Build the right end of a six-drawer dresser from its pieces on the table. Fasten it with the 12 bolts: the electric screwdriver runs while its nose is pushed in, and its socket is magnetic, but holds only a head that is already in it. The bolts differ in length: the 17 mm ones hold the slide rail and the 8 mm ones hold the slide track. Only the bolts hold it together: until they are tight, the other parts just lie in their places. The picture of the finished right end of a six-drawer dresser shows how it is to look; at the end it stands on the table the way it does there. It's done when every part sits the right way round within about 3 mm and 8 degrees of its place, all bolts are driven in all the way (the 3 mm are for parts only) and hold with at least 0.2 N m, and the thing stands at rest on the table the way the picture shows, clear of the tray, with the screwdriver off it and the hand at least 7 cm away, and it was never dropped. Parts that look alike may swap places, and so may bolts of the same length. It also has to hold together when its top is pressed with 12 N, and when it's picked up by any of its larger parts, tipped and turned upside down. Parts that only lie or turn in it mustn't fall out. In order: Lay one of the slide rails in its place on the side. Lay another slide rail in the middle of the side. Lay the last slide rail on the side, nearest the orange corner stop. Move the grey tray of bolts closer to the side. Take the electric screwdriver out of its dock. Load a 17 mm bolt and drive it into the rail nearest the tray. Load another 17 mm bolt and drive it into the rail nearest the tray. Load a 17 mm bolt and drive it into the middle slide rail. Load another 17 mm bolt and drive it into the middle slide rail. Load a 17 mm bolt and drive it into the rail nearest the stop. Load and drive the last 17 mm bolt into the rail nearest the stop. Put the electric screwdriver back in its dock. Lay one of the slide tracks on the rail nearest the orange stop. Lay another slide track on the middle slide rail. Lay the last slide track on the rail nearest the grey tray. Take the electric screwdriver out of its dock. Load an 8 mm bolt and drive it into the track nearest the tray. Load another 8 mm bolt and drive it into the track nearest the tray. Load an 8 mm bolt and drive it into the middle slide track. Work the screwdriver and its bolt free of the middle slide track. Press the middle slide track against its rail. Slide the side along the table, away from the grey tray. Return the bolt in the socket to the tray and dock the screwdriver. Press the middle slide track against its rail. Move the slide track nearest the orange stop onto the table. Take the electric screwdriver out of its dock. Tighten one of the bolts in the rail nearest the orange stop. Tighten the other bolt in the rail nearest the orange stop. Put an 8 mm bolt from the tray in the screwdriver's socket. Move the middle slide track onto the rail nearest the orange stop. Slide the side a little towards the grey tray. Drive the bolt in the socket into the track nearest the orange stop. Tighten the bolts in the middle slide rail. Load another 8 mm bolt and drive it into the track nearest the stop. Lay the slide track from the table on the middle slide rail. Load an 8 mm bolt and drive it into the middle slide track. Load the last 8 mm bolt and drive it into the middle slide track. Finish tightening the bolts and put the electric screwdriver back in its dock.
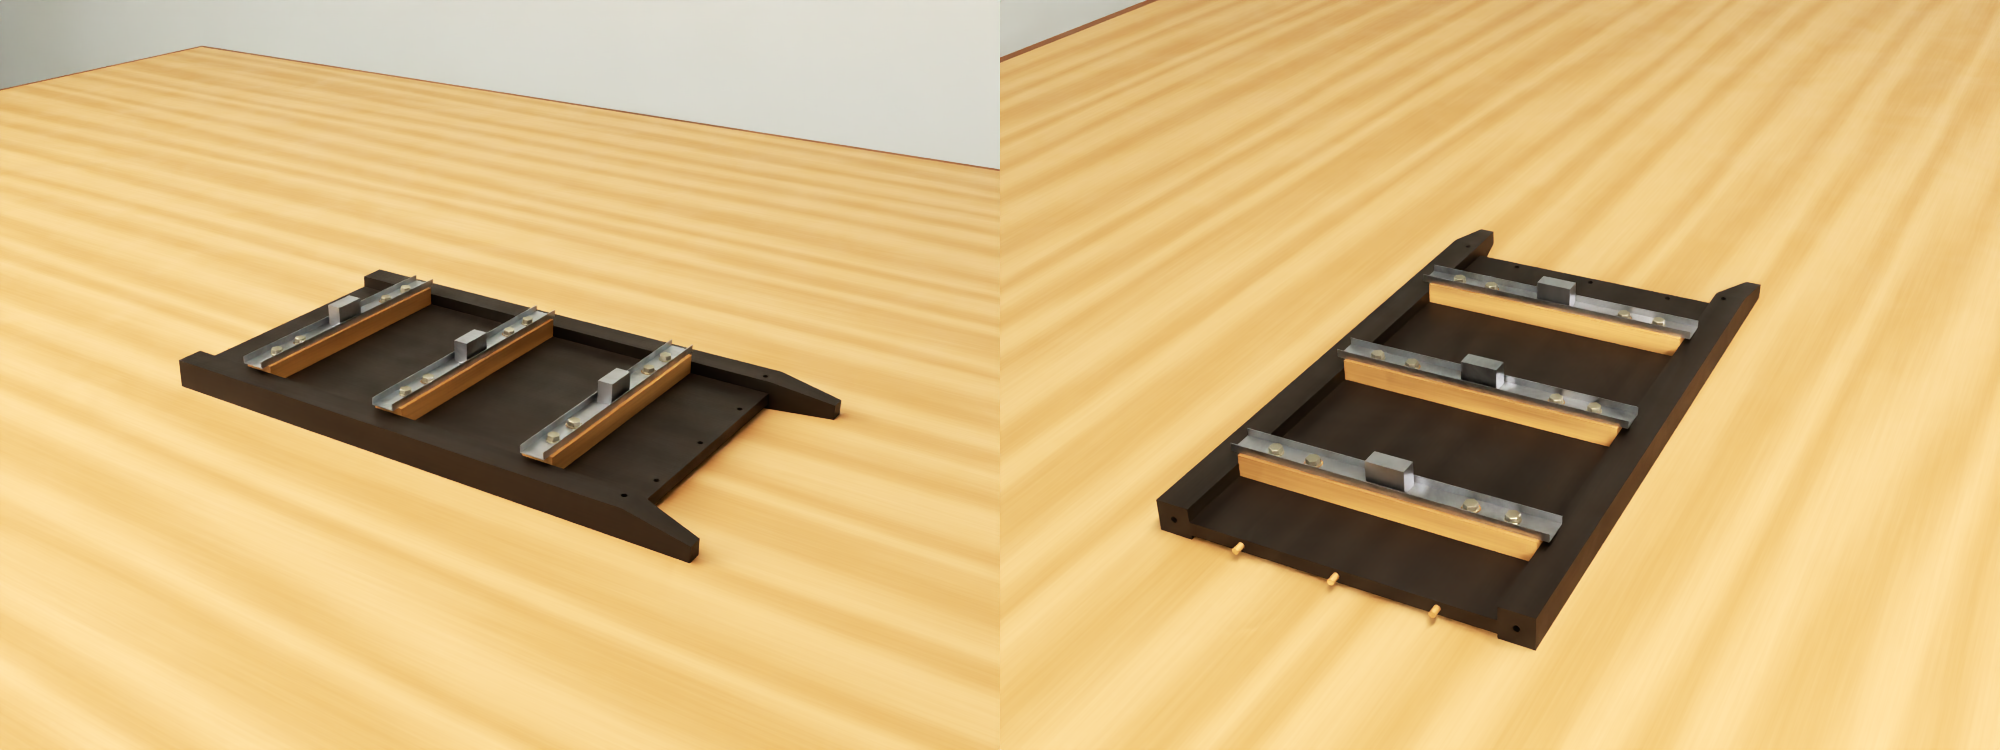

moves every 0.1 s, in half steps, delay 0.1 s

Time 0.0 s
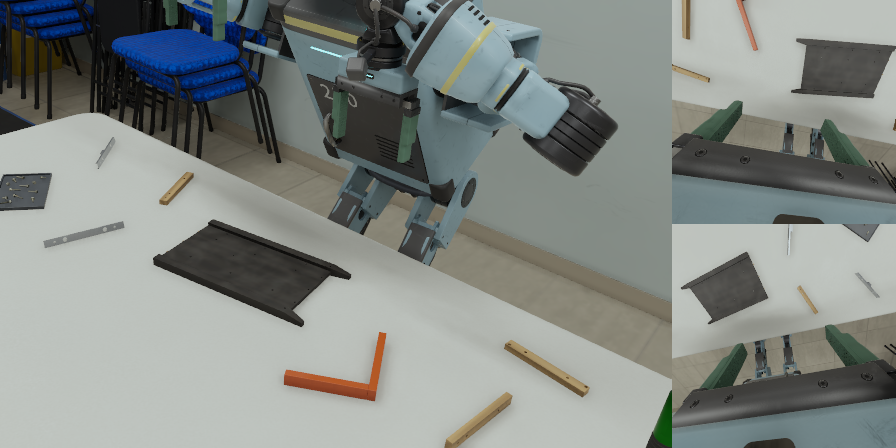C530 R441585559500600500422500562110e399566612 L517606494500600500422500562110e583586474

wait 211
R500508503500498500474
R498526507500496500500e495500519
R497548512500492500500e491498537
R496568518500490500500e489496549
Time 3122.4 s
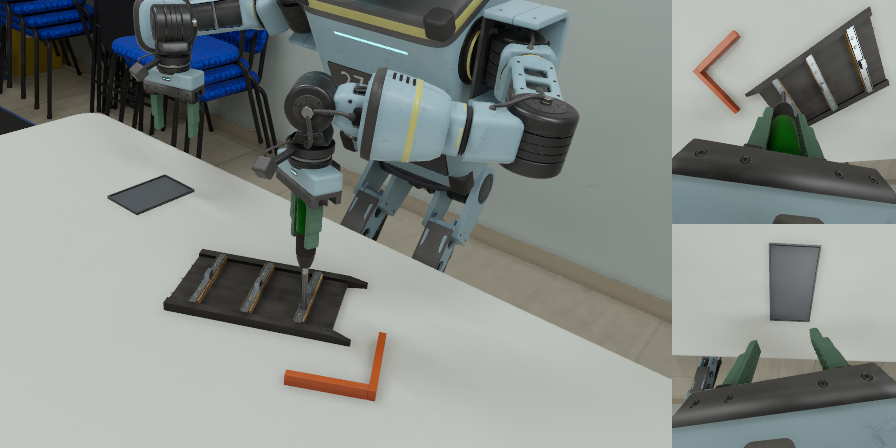C530 R426643581500600500408500540070e407607653 L495639477500600498448502585031e571588474

hold
hold
hold
hold
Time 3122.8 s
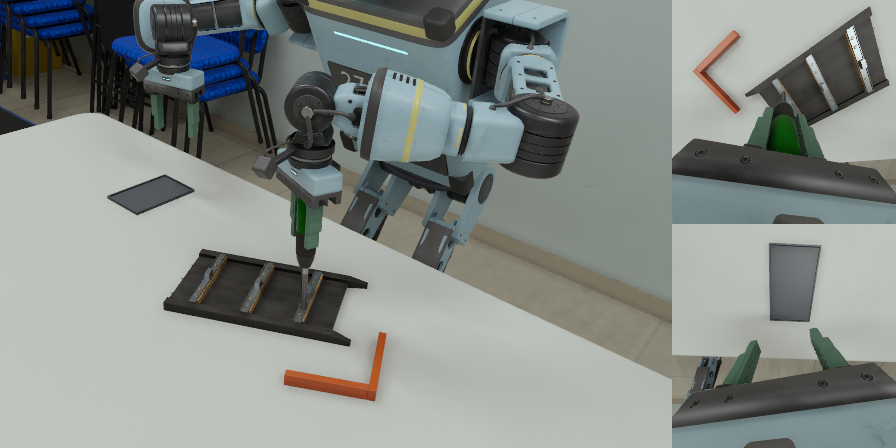C530 R426643581500600500408500540070e407607653 L495639477500600498448502585031e571588474

hold
hold
hold
hold
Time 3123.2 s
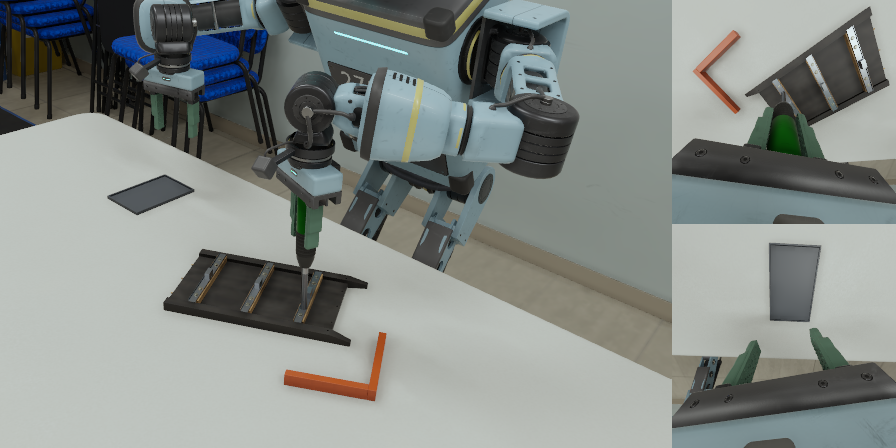C530 R426643581500600500408500540070e407607653 L495639477500600498448502585031e571588474

hold
hold
hold
hold
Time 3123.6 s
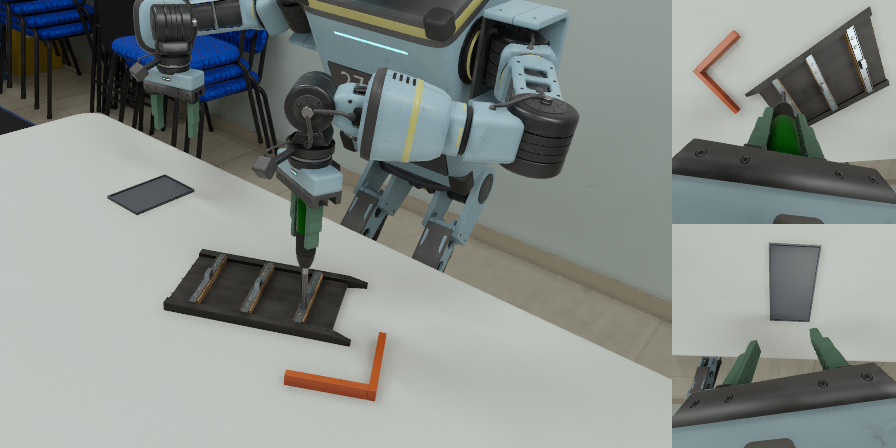C530 R426643581500600500408500540070e407607653 L495639477500600498448502585031e571588474

hold
hold
hold
hold
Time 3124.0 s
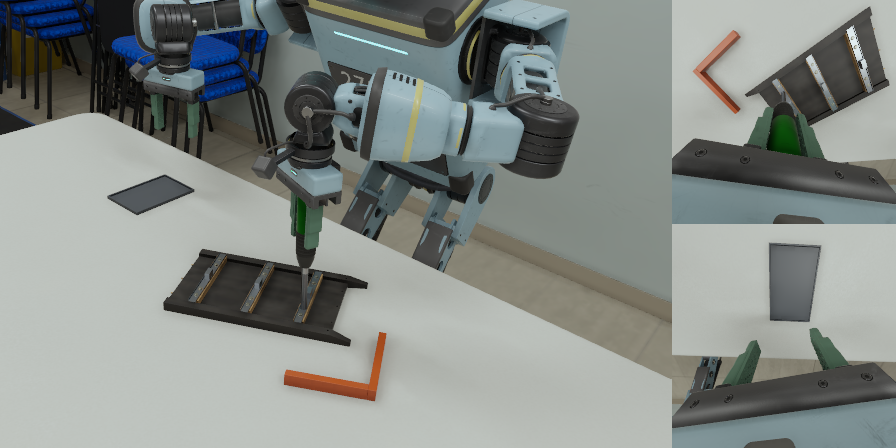C530 R426643581500600500408500540070e407607653 L495639477500600498448502585031e571588474

hold
hold
hold
hold
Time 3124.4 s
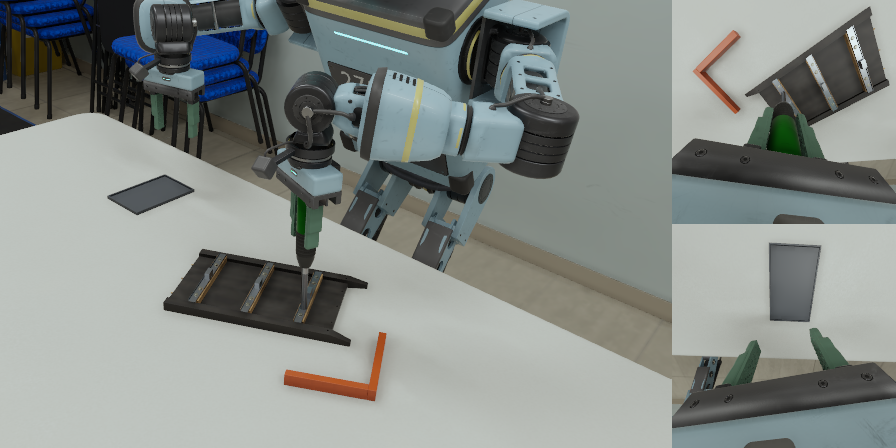C530 R426643581500600500408500540070e407607653 L495639477500600498448502585031e571588474

hold
hold
hold
hold
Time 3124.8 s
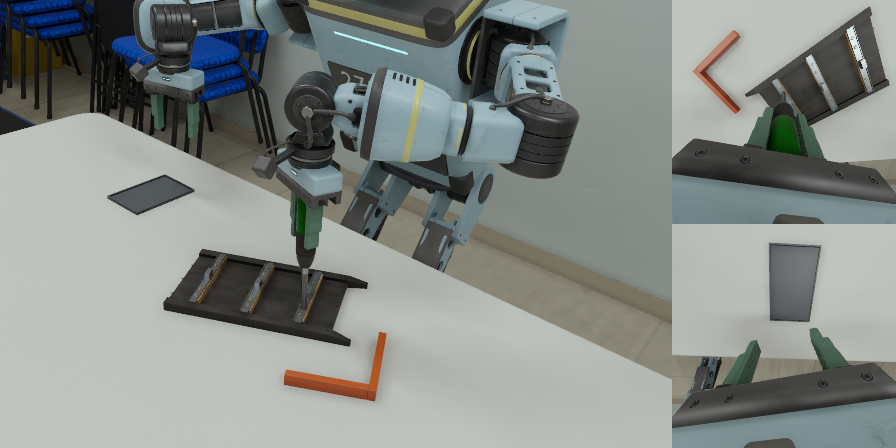C530 R426643581500600500408500540070e407607653 L495639477500600498448502585031e571588474

hold
hold
hold
hold
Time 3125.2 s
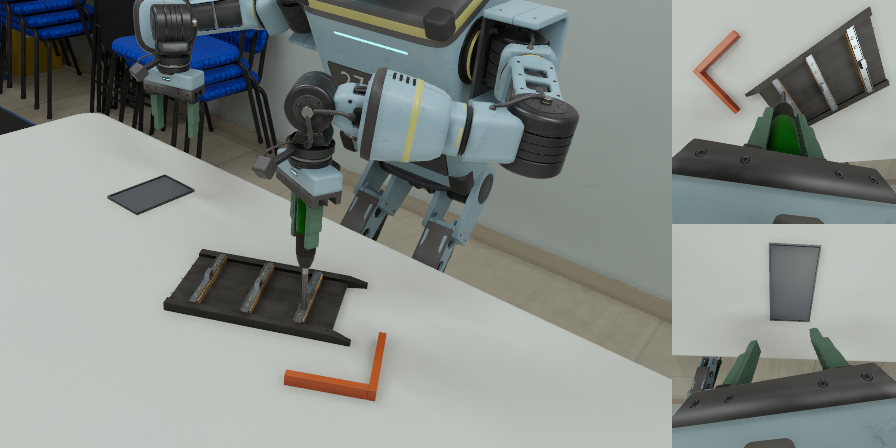C530 R426643581500600500408500540070e407607653 L495639477500600498448502585031e571588474

hold
hold
hold
hold
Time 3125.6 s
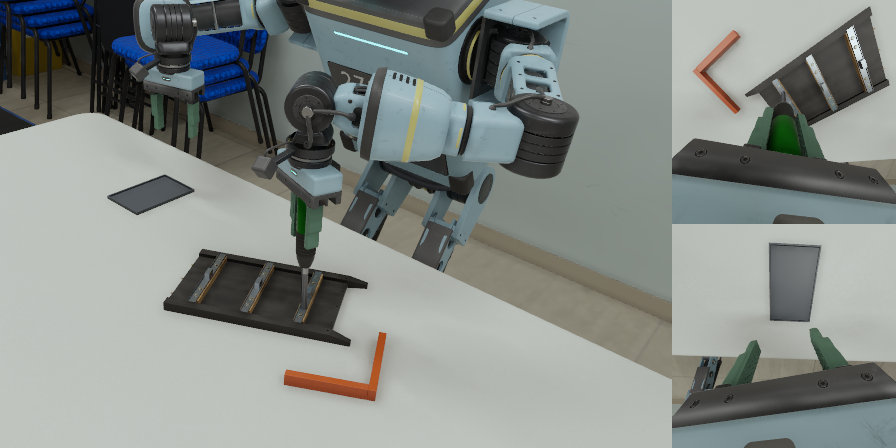C530 R426643581500600500408500540070e407607653 L495639477500600498448502585031e571588474

hold
hold
hold
hold
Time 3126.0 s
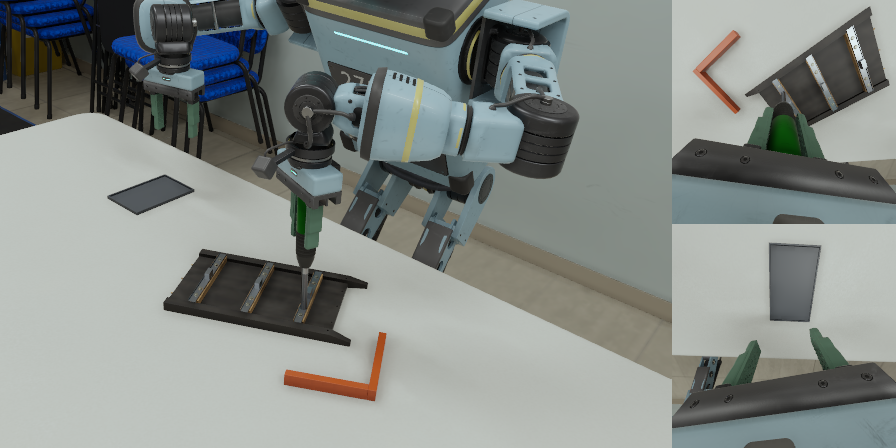C530 R426643581500600500408500540070e407607653 L495639477500600498448502585031e571588474

hold
hold
hold
hold
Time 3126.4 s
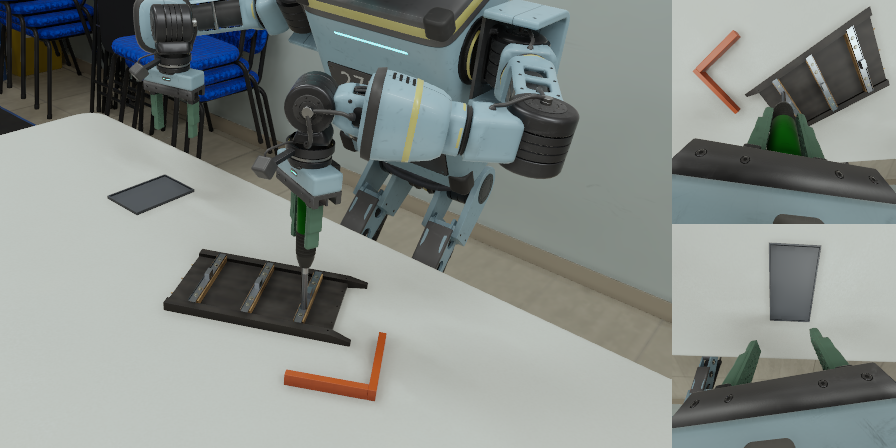C530 R426643581500600500408500540070e407607653 L495639477500600498448502585031e571588474

hold
hold
hold
hold
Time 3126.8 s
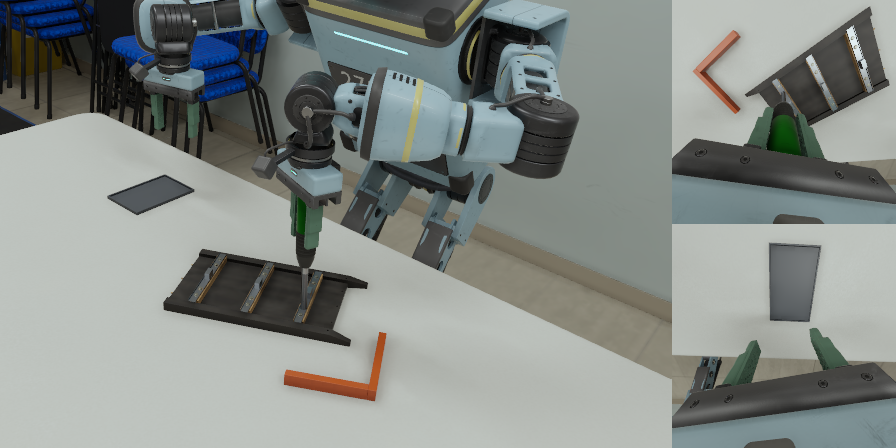C530 R426643581500600500408500540070e407607653 L495639477500600498448502585031e571588474

hold
hold
hold
hold
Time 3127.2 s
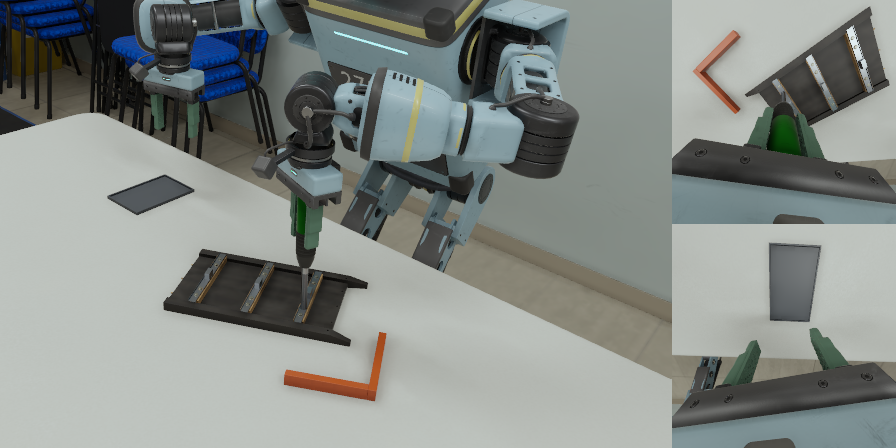C530 R426643581500600500408500540070e407607653 L495639477500600498448502585031e571588474

hold
hold
hold
hold
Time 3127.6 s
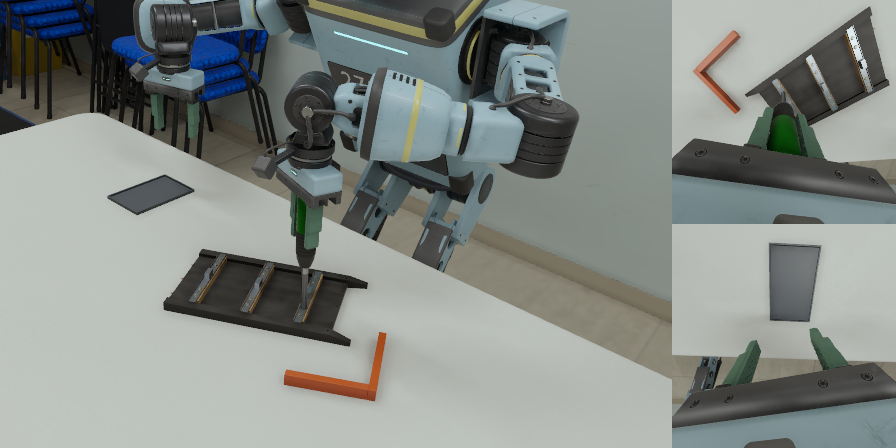C530 R426643581500600500408500540070e407607653 L495639477500600498448502585031e571588474

hold
hold
hold
hold
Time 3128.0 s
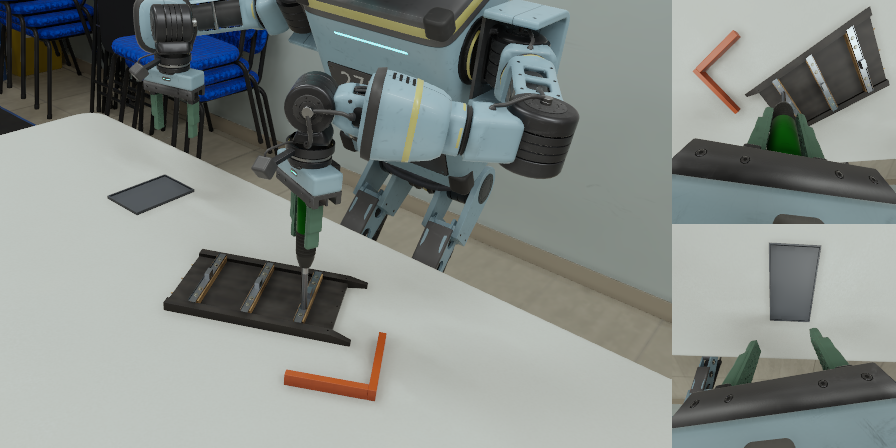C530 R426643581500600500408500540070e407607653 L495639477500600498448502585031e571588474

hold
hold
hold
hold
